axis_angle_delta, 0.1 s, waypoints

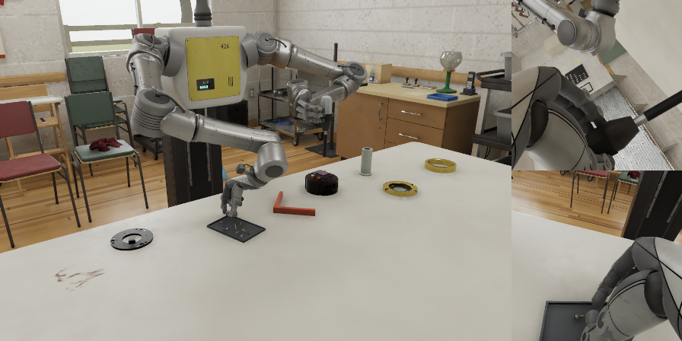R 493 -185 31, -4 -41 -91, -99 11 0, 0, tips 18 39 123, 19 62 124, 7 47 80, -11 43 72. L 541 154 289, 98 17 -12, -17 98 3, 27, tips 15 -28 134, 25 -70 135, 7 -71 135, -11 -71 131. Base. Camera 1480 -739 583, -78 52 -35, 56 83 -2

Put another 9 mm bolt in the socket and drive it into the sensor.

right position: -0.1 -0.8 -1.0; rotation: -0.23 0.52 -0.82 0.5; gripper: 0.2; thumb: 0.0 -0.2 0.0; index: 0.0 0.2 0.0; middle: 0.0 0.0 0.0; ring: 0.0 0.0 -0.1
left position: 0.0 0.0 0.1; gripper: 1.3; thumb: -0.5 -3.1 -1.1; index: -0.2 1.8 -0.6; middle: -0.1 0.8 -0.3; ring: 0.0 0.5 -0.1
base: 0.0 0.1 0.0
